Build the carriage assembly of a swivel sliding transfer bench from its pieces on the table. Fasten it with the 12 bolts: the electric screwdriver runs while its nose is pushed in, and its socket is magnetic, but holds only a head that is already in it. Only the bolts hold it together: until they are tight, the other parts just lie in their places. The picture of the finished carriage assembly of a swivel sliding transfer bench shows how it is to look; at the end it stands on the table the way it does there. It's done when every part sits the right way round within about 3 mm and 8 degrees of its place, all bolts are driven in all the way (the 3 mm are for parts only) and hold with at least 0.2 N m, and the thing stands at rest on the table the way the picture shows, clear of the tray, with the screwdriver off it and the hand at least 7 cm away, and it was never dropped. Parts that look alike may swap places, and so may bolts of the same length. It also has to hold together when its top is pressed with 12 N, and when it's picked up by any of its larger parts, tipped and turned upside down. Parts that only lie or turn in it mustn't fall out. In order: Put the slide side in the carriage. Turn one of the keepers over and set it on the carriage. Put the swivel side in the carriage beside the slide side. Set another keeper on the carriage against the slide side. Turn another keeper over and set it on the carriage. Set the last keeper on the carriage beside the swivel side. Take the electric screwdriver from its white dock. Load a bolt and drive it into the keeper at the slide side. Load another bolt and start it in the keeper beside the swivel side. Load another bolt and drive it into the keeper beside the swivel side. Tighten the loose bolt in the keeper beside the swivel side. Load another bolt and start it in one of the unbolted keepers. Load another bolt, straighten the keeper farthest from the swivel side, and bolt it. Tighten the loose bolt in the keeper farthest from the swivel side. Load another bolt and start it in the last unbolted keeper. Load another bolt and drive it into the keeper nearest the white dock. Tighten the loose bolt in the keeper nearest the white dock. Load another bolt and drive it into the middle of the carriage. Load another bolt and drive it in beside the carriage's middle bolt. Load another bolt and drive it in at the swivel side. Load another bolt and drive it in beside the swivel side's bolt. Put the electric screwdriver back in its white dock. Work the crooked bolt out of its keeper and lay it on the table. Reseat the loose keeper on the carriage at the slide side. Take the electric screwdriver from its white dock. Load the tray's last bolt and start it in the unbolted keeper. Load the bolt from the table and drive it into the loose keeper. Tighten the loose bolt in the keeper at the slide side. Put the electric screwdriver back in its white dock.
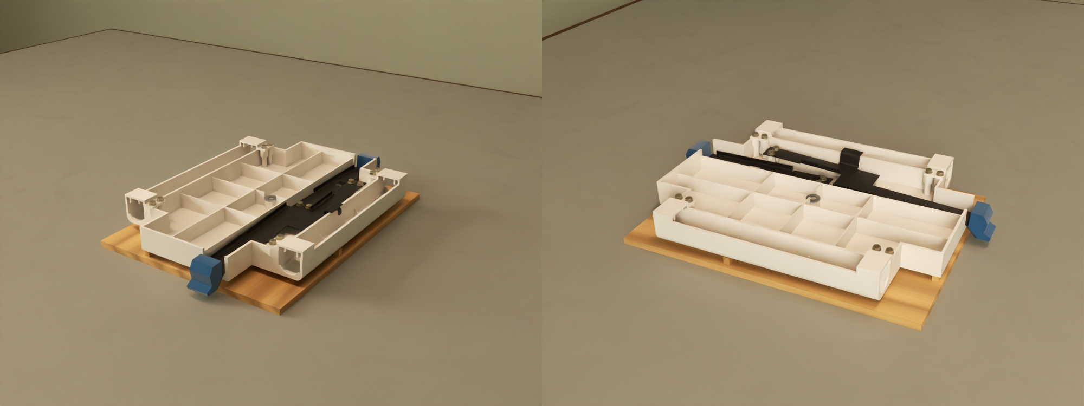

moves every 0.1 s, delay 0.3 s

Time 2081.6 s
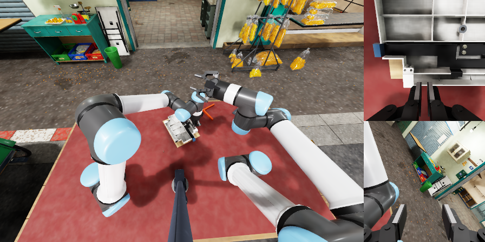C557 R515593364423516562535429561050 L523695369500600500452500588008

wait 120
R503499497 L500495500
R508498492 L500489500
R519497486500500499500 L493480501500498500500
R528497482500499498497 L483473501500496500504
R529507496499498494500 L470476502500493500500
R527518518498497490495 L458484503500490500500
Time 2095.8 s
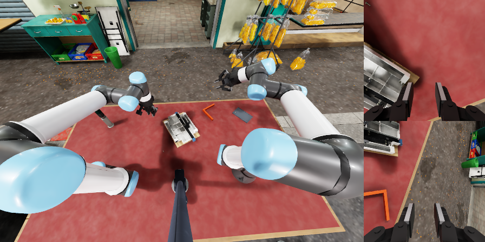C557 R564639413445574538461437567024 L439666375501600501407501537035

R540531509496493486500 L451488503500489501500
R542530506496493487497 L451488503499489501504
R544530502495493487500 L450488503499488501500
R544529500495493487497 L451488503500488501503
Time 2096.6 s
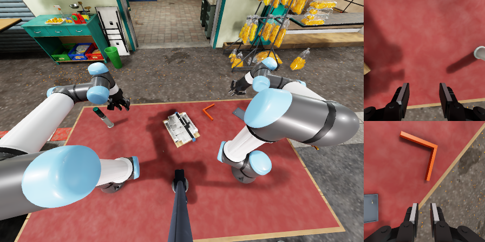C557 R598664417469593519429464561017 L399656378502600502400501505043

R544528496495492487500 L450487504500488501500
R544528495495492487500 L450488504499489501503
R542526497495493488500 L451489504499489501500
R540524498496494489500 L452490504500489501500
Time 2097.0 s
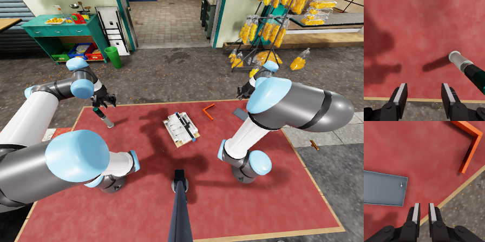C557 R617676415483598509418481554011 L378651380501600502401501487048

R532519498497495491500 L459500503500490501500
R521512499498497493503 L471510502500493501500
R510505500499499496503 L485516501
R503501500500500498497 L494515500500499501505
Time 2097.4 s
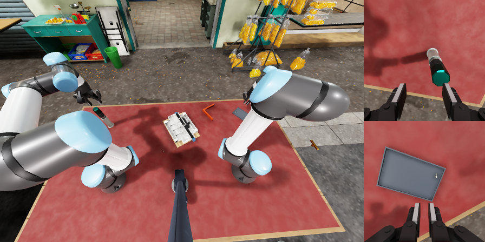C557 R633686414496600501411496546011 L357648381501600502404501471051

L499510500
hold
L501500500500500500497
hold
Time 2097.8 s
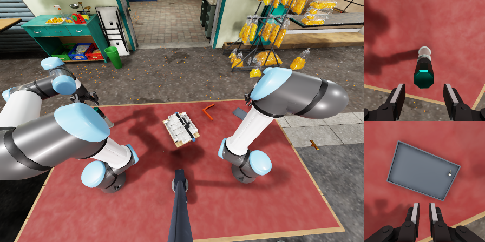C557 R636688414499600500411499545008 L353653381500600501405501468056

hold
hold
hold
hold
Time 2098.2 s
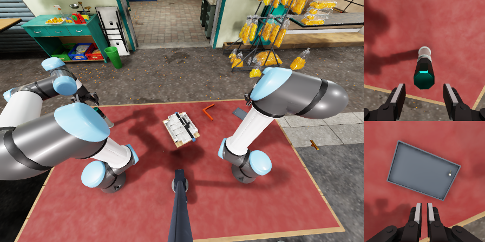C557 R636687414499600501411499545007 L353653381500600501405501468053

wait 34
L500500500500500500503
L500505499500499500500
L501510498500498500496
L501516498500498500500
L500519499500498500500
L500521499500498500497
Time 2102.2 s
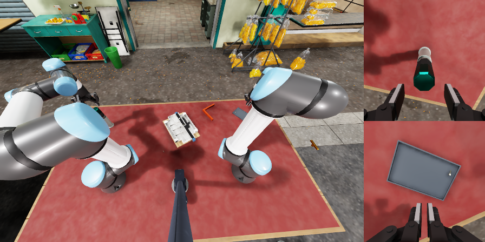C557 R636687414499600501411499545007 L354656381501600501406501467047

L500520500500499501495
L500517500
L501513500
L501508500
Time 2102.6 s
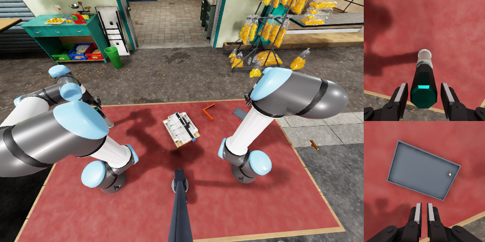C557 R636687414499600501411499545007 L354664381500600501406501465044

hold
hold
L500500500500500500495
L500500500
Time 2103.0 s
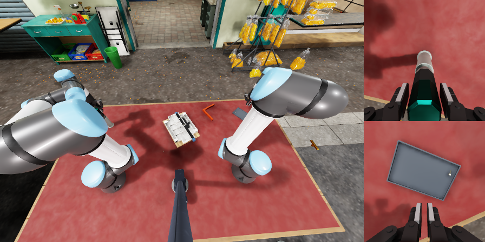C557 R636687414499600501411499545007 L354668381500600501406500465044

hold
hold
L500500500500500500461
hold
hold
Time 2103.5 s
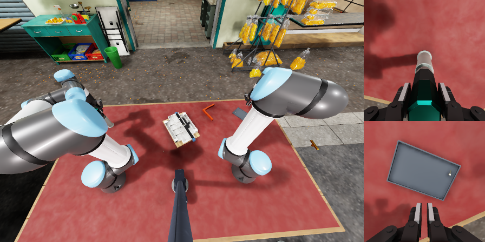C557 R636687414499600501411499545007 L354668381500600501406500465039

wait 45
L500499500
R499501500500504500500 L500494500
R497503500500508499500 L500487500
R496504499499512499500 L500474500
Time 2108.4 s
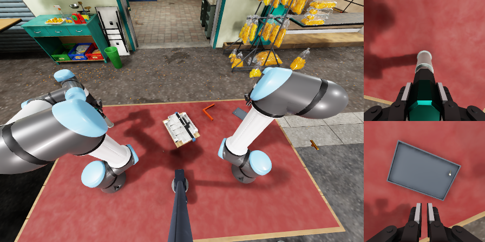C557 R636687414499600501411499545007 L354668381500600501406500465033

R495504499499516499506 L500463500
R495503499500518498500 L499457500
R496503499500518498500 L498455500
R496503500500518498500 L498454500
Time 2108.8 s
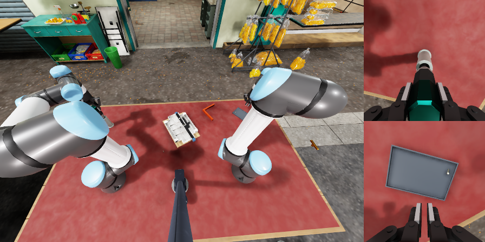C557 R634689413501600500420501560009 L354658380500600501406500465033

R495503500500518498500 L500454501
R494503499500518498500 L510460501500502500500
R494504499499518499500 L522471500500503499500
R494504500499518499503 L536484501500505500500
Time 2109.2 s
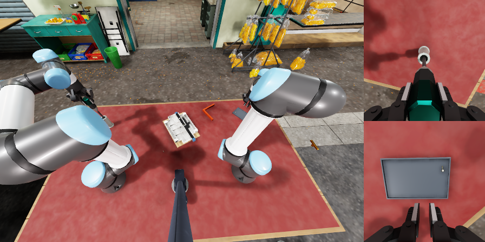C557 R632690413503600499440503580013 L354639380500600501406500465033

R494503500500518498503 L547495502500506500500
R495503499500518498500 L550501501500506500500
R495503499500518498497 L549503500500506499500
R494504500501518498500 L550503501501507499500
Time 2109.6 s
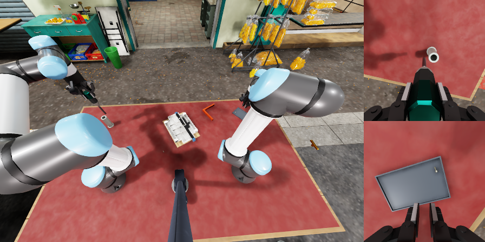C557 R630692413505600497465505593016 L369631381500600501404500472033

R494504500501518498500 L551501502501507499500
R494504499500518498500 L552500502500506499500
R495503499500518497500 L551500502500506499500
R495503499501517497500 L550500502500507499500
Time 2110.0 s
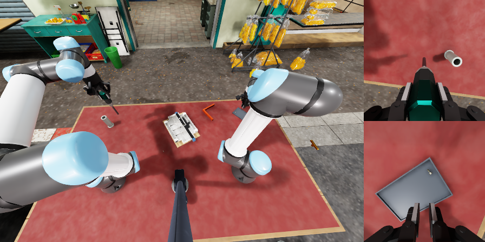C557 R627694413507600495492505600013 L391632381500600501402500481033

R494503499501518498505 L551500501500507499500
R494503499501518498500 L550501501500506499500
R495503500501518497500 L550501501501506499500
R495504500501518497500 L550501502500507499500
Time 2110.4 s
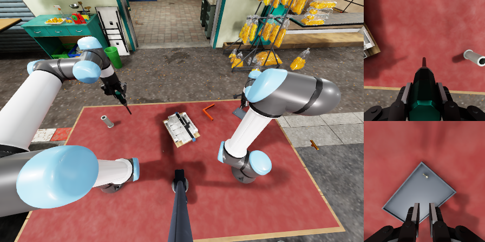C557 R625695412509599494520504598014 L413633381500600500400500491033

R494504500501517498500 L550501502500507499500
R494505500501517498500 L550501502500506499500
R494507500501518498500 L551502502501506499500
R495515499500515498503 L550503502500506499500
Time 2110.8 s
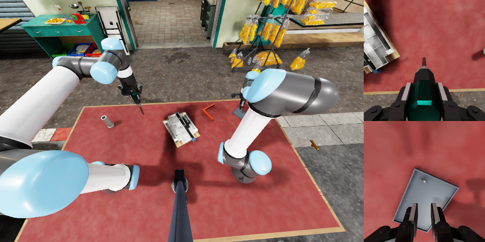C557 R622697412511599492549502587018 L438634381500600500400500502033

R497523499500510498503 L548503501500506499500
R498524499500505499497 L550502502500507499500
R500518500 L550501502500507499500
R500510500 L551501503500506499500
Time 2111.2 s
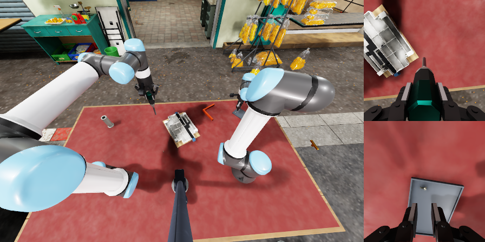C557 R620703412512599490564500576022 L457635381501600500400500510033

L550500503500506499500
R500500500 L551500503500507499500
L551500503500507499500
L552500502500506499500
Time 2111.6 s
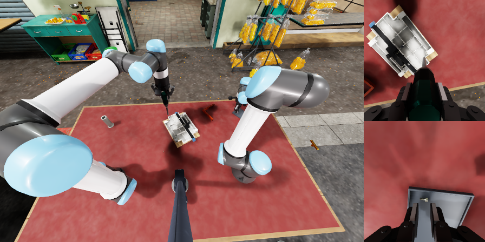C557 R620708412512599490565500576017 L482636382501600500402501521033

L551500502500506499500
L551501502500507500500
L550502502500506500500
L550502501501506499500
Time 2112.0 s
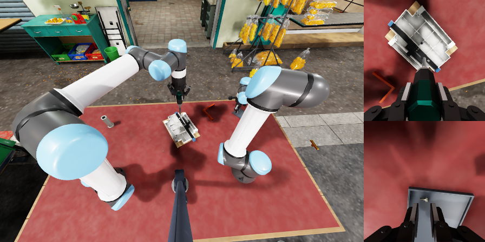C557 R620708412512599490565500576017 L502636382501600500404501530033

L549502501500506499500
L548502502500506499500
L543502502500506499500
L532501501500504499500
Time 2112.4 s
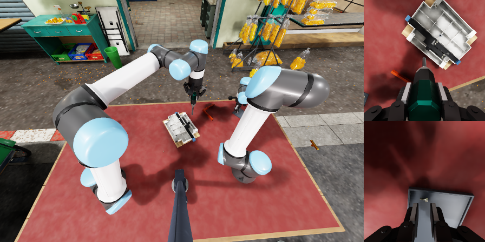C557 R620708412512599490565500576017 L527637383501600499408501540033

L519501501500502500500
L508500501
L502499500500501499500
hold
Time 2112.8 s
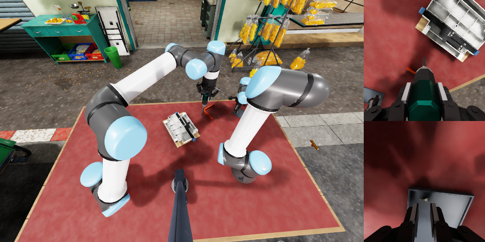C557 R620708412512599490565500576017 L539638383501600500410501545033

hold
hold
hold
hold
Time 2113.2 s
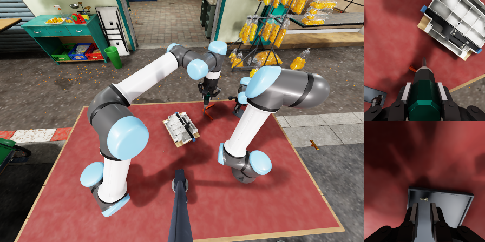C557 R620708412512599490565500576017 L539638383501600499411502545033

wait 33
R499502501500501500500
R499504501500502500500
R500506500
R500506500
R500505500
R500503500
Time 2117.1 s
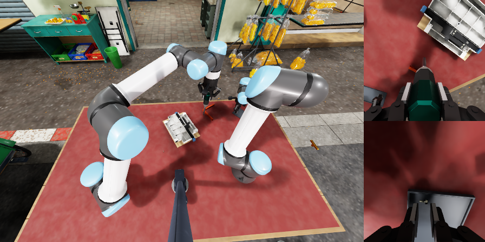C557 R620709412512599489567500575017 L539638383501600499411502545033

R500503500
hold
hold
hold
R500502500
hold
hold
R500503500
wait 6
R500503500500500500492
hold
R500503500500500500495
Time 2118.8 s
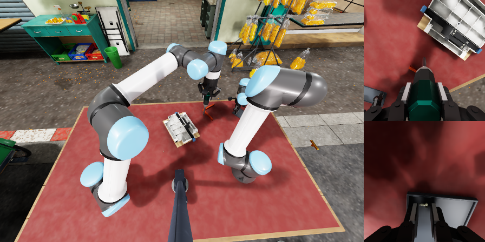C557 R620711412512599490566500575017 L539638383502600499411502545033

R500500500501500500497
hold
R500503500
hold
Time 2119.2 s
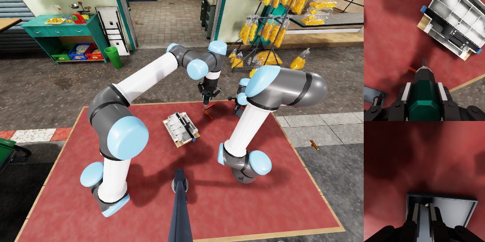C557 R620711412512599490566500575012 L539638383501600499411502545033

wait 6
R500499500499499500500
R500494500499498500500
R501493500500494499500
R502496501500488499500
R502499501500484500500
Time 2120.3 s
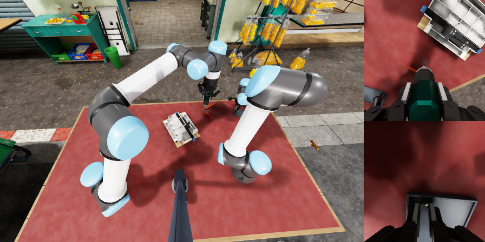C557 R620710412512599490566500575011 L539638383501600499411502545033

R501499500500482500500
R501500500500483500500
R502500501500483500500
R503500501500482500500
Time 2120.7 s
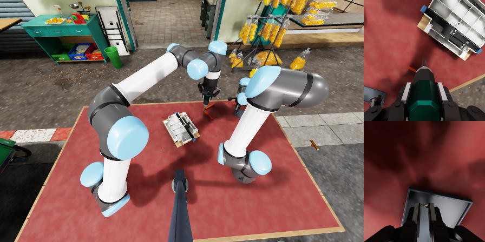C557 R620709412514599493547500588011 L539638383501600499411502545033

R503499501500482500500
R502500500499483500500
R501500500499483500500
R501500500500482500500
